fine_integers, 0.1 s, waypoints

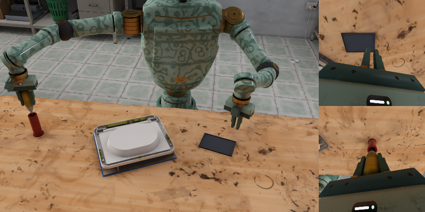R 408 -685 186, -1 0 -100, 9 -100 0, 33. L 532 189 123, 0 0 -100, 64 77 0, 11. Base. Camera 1461 -178 937, -80 4 -60, 5 100 0
40845,-68516,18558,-31379,-1388,115,3304,53177,18896,12250,10669,29494,-30,1083,0,0,0

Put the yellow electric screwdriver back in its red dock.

40743,-68449,16879,-31306,-1405,54,0,53081,18878,12200,10628,29480,-82,1083,1,2,-6
